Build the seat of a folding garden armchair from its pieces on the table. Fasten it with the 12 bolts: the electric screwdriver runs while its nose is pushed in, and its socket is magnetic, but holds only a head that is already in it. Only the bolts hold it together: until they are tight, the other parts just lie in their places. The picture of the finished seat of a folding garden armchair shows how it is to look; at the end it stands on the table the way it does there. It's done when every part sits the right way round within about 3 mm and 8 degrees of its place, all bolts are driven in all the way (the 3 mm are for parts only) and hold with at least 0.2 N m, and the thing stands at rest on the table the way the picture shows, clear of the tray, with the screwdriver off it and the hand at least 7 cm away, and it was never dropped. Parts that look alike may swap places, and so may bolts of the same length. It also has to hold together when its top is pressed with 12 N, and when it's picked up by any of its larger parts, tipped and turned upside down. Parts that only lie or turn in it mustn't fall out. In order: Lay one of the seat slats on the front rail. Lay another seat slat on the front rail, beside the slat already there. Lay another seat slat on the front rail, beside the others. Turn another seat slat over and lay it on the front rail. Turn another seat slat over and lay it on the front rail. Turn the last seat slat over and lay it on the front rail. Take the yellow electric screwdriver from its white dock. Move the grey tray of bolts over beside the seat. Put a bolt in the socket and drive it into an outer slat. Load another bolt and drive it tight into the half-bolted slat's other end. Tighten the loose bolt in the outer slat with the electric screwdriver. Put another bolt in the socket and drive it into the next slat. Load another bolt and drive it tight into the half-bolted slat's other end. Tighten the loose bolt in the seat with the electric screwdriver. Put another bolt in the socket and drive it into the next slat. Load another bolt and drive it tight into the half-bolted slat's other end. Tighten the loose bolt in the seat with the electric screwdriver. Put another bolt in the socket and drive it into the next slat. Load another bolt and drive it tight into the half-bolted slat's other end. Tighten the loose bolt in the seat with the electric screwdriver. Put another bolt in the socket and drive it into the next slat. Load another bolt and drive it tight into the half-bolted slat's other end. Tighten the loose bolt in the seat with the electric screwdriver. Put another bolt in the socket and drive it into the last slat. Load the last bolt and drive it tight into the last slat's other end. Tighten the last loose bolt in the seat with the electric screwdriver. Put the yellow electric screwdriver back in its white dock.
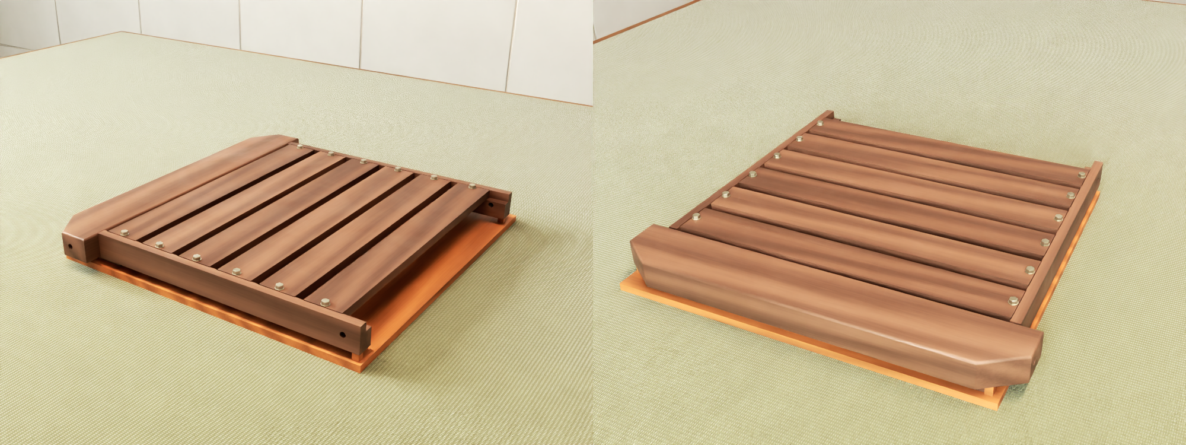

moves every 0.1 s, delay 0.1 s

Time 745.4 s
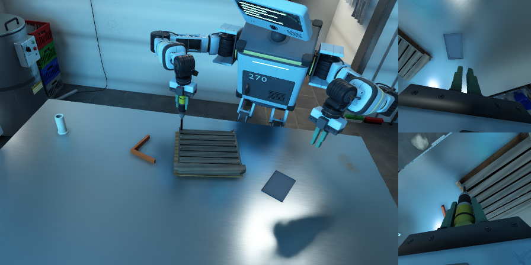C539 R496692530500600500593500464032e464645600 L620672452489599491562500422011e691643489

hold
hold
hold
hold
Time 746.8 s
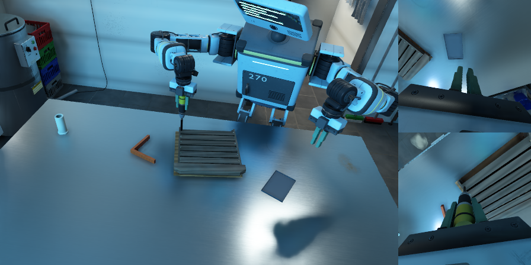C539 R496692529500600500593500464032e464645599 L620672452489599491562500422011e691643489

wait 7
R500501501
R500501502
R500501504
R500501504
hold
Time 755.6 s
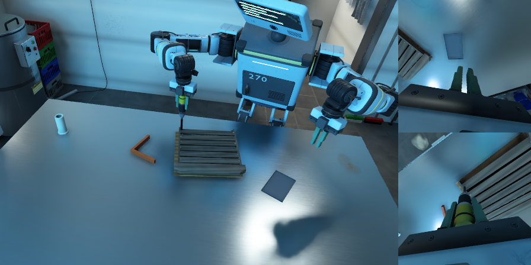C539 R496692530500600500593500464032e464645600 L620672452489599491562500422011e691643489

R500500500
R500499502
hold
R500500501
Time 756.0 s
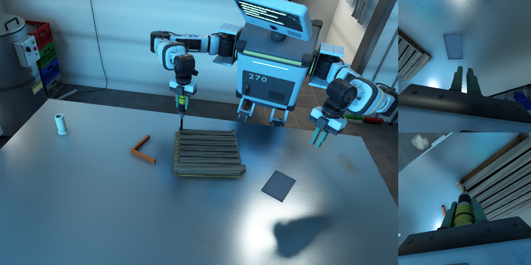C539 R496692531500600500593500464032e464645600 L620672452489599491562500422011e691643489

R500501500
hold
hold
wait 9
R500501498
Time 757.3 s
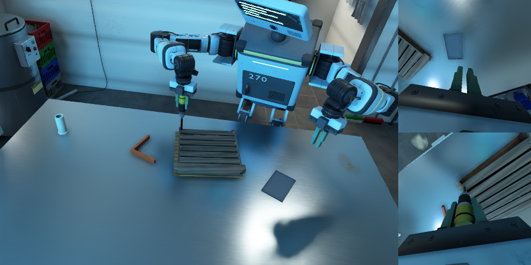C539 R496692531500600500593500464032e464645600 L620672452489599491562500422011e691643489

R500501496
R500501495
hold
R500501500
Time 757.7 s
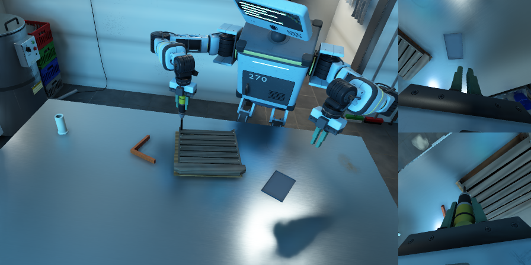C539 R496692529500600501593500464032e464645599 L620672452489599491562500422011e691643489

R500501502
hold
hold
hold
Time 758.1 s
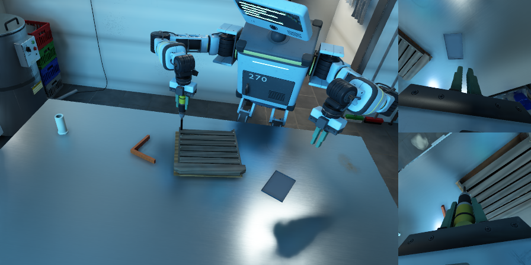C539 R496692530500600500593500464032e464645600 L620672452489599491562500422011e691643489

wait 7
R500500499
R500499498
R500499497
R500500498
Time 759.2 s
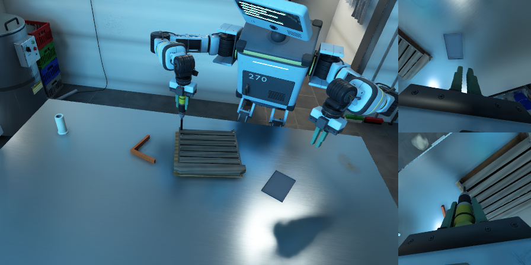C539 R496692529500600500593500464032e464645599 L620672452489599491562500422011e691643489

hold
R500500500
hold
hold
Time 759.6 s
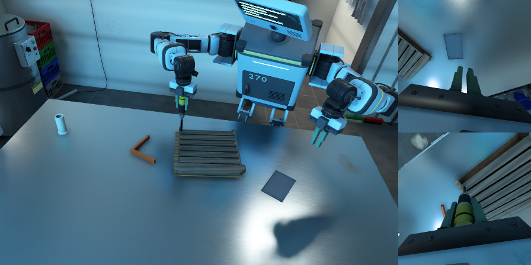C539 R495692529500600500593500464032e464645599 L620672452489599491562500422011e691643489

hold
hold
hold
hold
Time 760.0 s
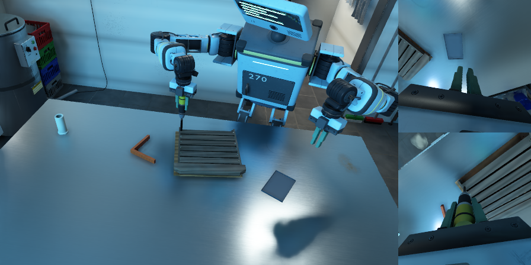C539 R495692529500600500593500464032e464645599 L620672452489599491562500422011e691643489

hold
hold
hold
R500500501
